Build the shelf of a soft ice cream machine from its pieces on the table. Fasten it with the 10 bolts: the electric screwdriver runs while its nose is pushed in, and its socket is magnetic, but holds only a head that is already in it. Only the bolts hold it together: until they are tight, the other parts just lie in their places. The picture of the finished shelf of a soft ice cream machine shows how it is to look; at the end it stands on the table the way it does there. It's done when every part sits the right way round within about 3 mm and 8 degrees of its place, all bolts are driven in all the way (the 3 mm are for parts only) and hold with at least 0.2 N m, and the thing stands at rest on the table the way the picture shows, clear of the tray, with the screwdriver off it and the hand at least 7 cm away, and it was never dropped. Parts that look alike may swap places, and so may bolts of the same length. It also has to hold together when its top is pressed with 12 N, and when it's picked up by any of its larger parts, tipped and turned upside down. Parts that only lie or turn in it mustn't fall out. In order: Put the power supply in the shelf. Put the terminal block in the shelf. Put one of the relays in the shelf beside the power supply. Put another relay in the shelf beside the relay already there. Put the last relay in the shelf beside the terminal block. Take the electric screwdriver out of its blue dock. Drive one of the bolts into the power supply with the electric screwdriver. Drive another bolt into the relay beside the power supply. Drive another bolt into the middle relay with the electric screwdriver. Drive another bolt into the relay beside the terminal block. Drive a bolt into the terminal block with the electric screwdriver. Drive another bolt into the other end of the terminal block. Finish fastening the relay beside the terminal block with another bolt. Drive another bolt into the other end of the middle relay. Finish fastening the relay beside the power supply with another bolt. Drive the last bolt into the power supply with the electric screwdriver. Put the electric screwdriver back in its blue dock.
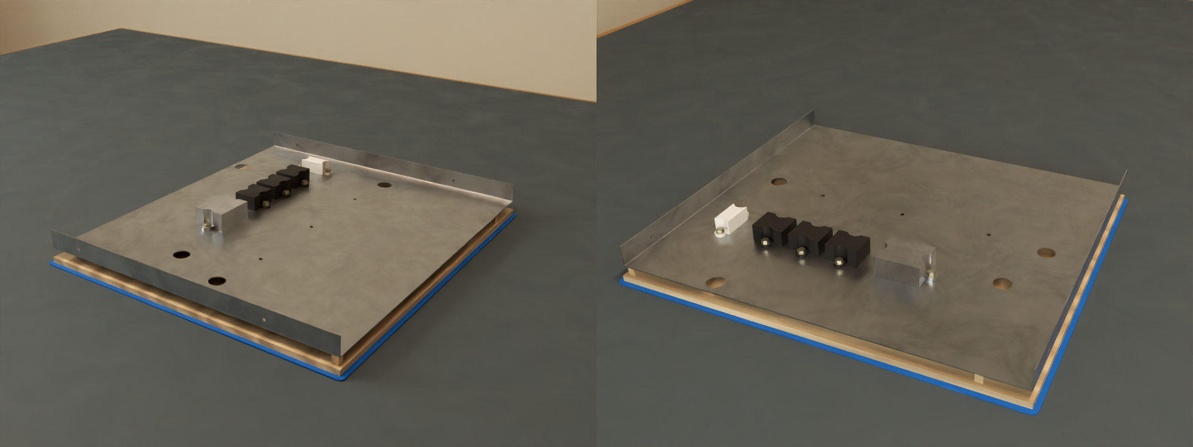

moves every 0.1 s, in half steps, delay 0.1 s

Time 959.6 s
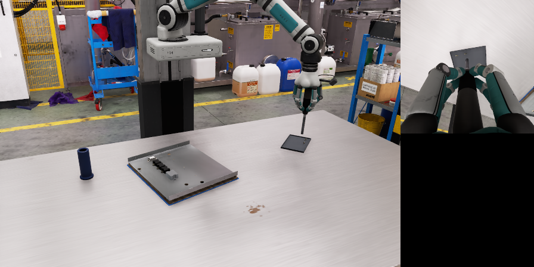C524 R609620592502600497400502502022t500480646i519494646m510516646r490514646l482495646e534502639

Rt503533475
Rt503533475
R496496501t503533475
Rt503533475
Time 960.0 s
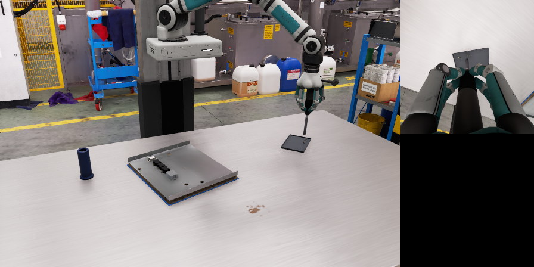C524 R611621592502600497400502502022t500480646i519494646m510516646r490514646l482495646e536504639

Rt503533475
Rt503533475l540511463
Rt503533475
Rt503533475
Rt503533475
Rt503533475
Rt503533475
Rt503533475
Rt503533475
Rt503533475
Rt503533475
Rt503533475
Rt503533475
Rt503533475l540511464
Rt503533475
Rt503533475i454512454
Rt503533475
Rt503533475m477465464
Rt503533475
Rt503533476i455513455
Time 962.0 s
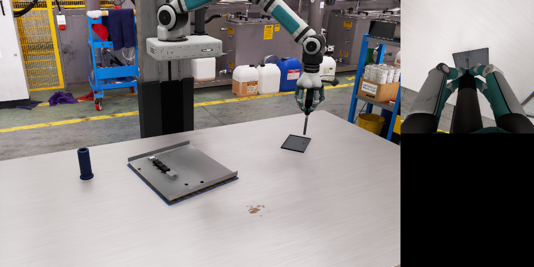C524 R611621592502600497400502502022t500480646i519493646m510515646r490514646l482495646e536504639

Rt503533475
Rt503533475
Rt503533476
Rt503533475
Rt503533475
Rt503533475
Rt503533475
Rt503533475
Rt503533475
Rt503533475
Rt503533475
Rt503533475l540510464
Rt503533475
Rt503533475
Rt503533475r522469469
Rt503533475
Rt503533475
Rt503533475
Rt503533475
Rt503533475
Rt503533475
Rt503533475
Rt503533475r521468469
Rt503533475
Rt503533475
Rt503533475
Rt503533475
Rt503533475
Rt503533475
Rt503533475
Rt503533475
Rt503533475
Rt503533475
Rt503533475
Rt503533475
Rt503533475
Rt503533475r521469469
Rt503533475
Rt503533475
Rt503533475i455513454
Rt503533475
Rt503533475
R498506500500498500500t503533475
R500518500500494500500t503533475
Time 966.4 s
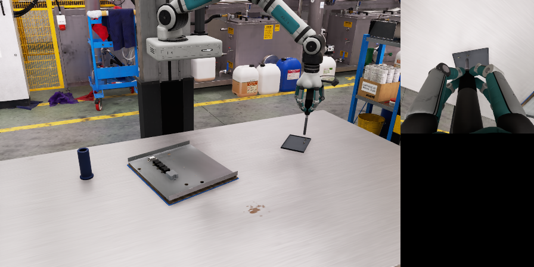C524 R611621592502600497400502502022t500480646i519494646m510515646r490514645l482495646e536504639

R500528498500494500500t503533475
R497532496500494498500t503533475
R496526499t503533475
R496516499t503533475
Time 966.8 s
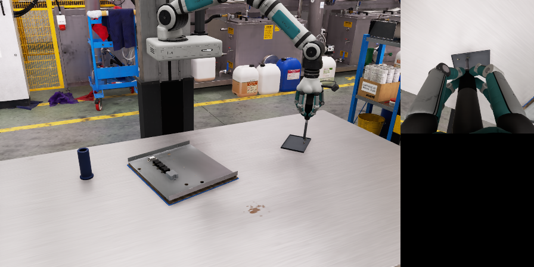C524 R611628591503600497400503497022t500480646i519494646m510515646r490514645l482495646e537509638

R498508500t503533475
R496504501500498500500t503533475
R488502510500478500500t503533475
R479502520500452500500t503533476i455513455
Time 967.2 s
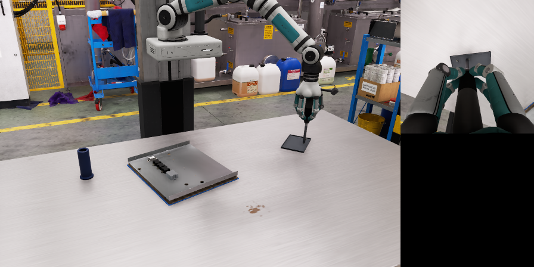C524 R611630591503600497400503497022t500480646i519494646m510515646r490514645l482495646e537510638

R476502527500428500500t503532476
R479500530500410500500t503533475
R486500527500402500500t503533475
R496502523500400502500t503533475
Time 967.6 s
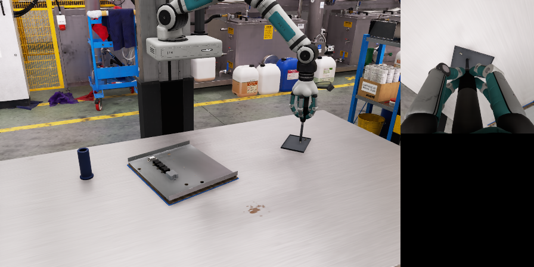C524 R607630597505600499418503443022t500480646i520494646m511515646r490514645l482495646e536504640

R505502519500398502500t503533475
R513502518502398502500t503533475
R519502515502400500500t503533475i454513453
R524502512502400500500t503533475
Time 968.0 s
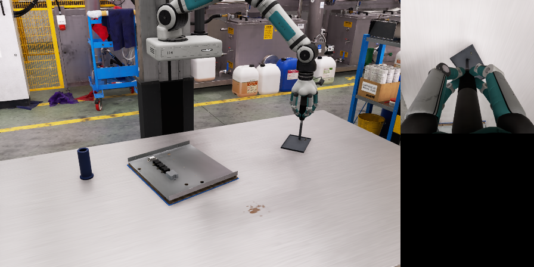C524 R609630600503600502478502402022t500480646i519494646m510515646r490514645l482495646e537506640

R526502512500406500500t503533475i454513454
R528500511500414500500t503533475
R526500510502440500500t503533475
R524500508502472500500t503533476
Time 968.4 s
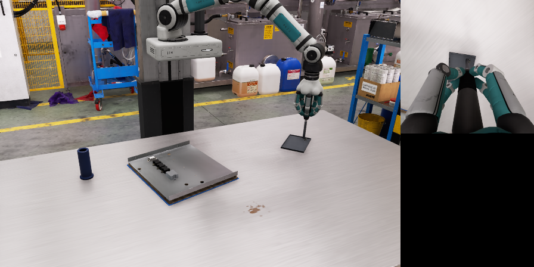C524 R615630602501600503542503409022t500480646i519494646m510515646r490514645l482495646e540512641

R517502505t503533476
R513500502t503533475
Rt503533475
R501496504t503533475
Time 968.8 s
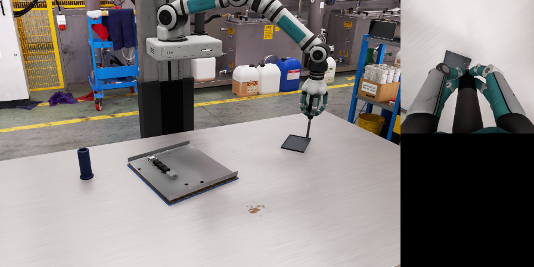C524 R619630602500600504548503412022t500480646i519494646m509516646r489514646l482494646e542515642

R496490511495502493500t503533475r523470469
R489484518488506490500t503533475
R476484527481510483500t503533475i455512455
R464488529477514476500t503533475
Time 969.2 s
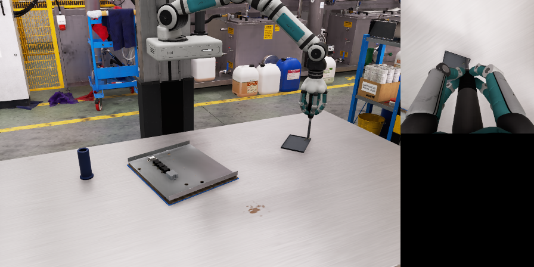C524 R618629605505600497546495411022t500480646i519494646m510516646r489514646l482495646e539505645

R457492530478514469500t503533475
R449500523484514464500t503533475
R446508516489510459500t503533475
R443512512494506456500t503533475
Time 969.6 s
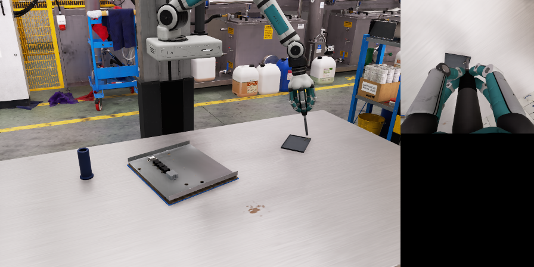C524 R611628609523596483534475409022t500480646i519493646m510516646r489514646l482494646e534493650

R445514508498506454500t503533475
R446518503502510453500t503533475m478465464
R447522501510514452500t503533475
R449526499520518450500t503533475
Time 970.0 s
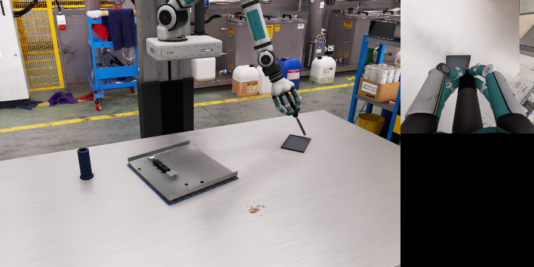C524 R600632611552583478518464409021t500480646i519493646m510515646r489514645l482494646e529488646

R453528496527520448500t503533475
R458532493534520449500t503533476i456514456l540511465
R462534492536520451500t503533476
R467536496538518451500t503533475
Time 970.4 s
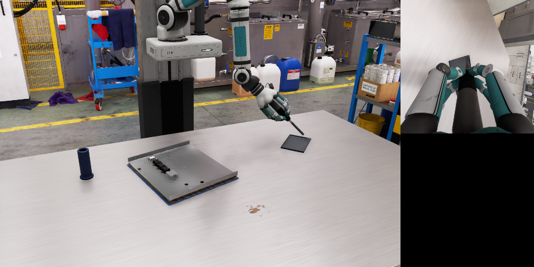C524 R591638610576563482494480402021t500480646i519493646m510515646r489514645l482494646e528498633

R471536497535514455500t503533475
R479532496528510465500t503533475
R485522495518506476500t503533475i455514455m478464464
R491510497508502488500t503533475
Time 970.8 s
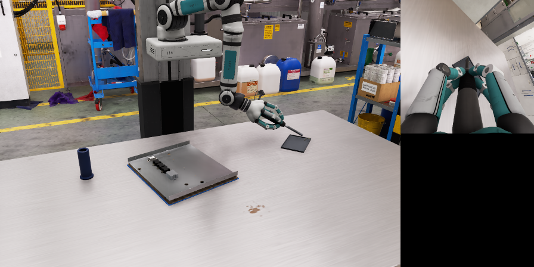C524 R585646609591539486480511403021t500480646i519493646m510516646r489514645l482494646e526521619

Rt503533475
Rt503533476i456514456
Rt503533476
Rt503533475i456514455
Rt503533475
Rt503533475
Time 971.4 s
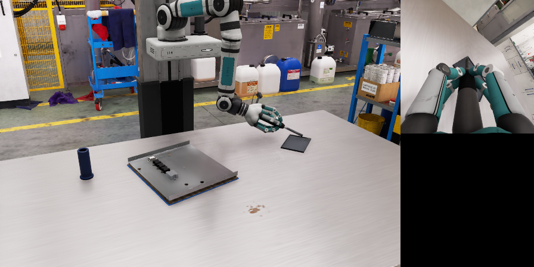C524 R585647609592536486480513403021t500480646i519493646m510515646r489514645l482494646e526522618

Rt503533475
Rt503533475
Rt503533475
Rt503533475
Rt503533475
Rt503533476i456515455
Rt503533476
Rt503533476i456515456m479464464
Rt502533476
Rt502533476
Rt502533476
Rt502532476
Rt502532476
Rt502532476
Rt502532476
Rt502532476
Rt502532476l539511465
Rt502532476
Rt502532476
Rt502532476
Rt502532476
Rt502532476
Rt502532476m479463464
Rt502532476
Rt502532476
Rt502532476
Rt502532476
Rt502532476
Rt502532476
Rt502532476
Rt502532476
Rt502532476
R500498500508502499500t502532476
R502502500518508497500t502532476
R504504499528514495500t502532476i456516455
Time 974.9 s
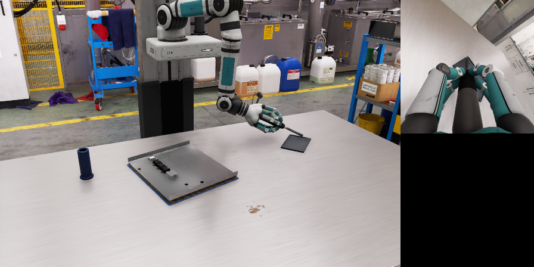C524 R585647608592536486478519404021t500480646i519493646m510515646r489514645l482495646e526523618

R508506501539518493500t502532476
R510506500535516494500t502532476
R508508499524510496500t502532476
R506506499512504498500t502532476
